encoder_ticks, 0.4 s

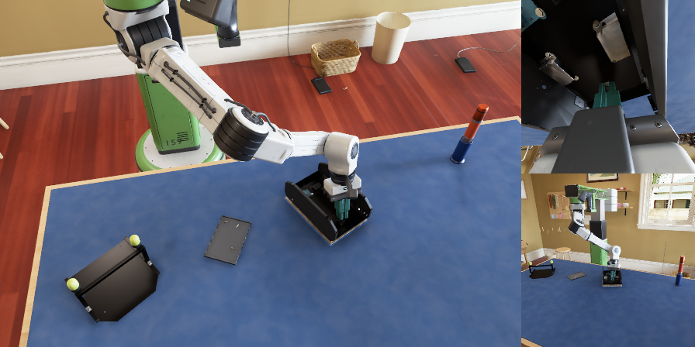R joints -26 82 -126 93 61 -64 -54, 630 479 801, 29 4 -96, -14 99 0, 5. Torso joints 464. Base. Camera 1301 102 1819, -65 13 -75, 19 98 0
1753,2984,620,3110,2747,1314,1433,5,464,0,0,2048

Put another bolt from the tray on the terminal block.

1753,2982,619,3109,2744,1315,1434,0,464,0,0,2048
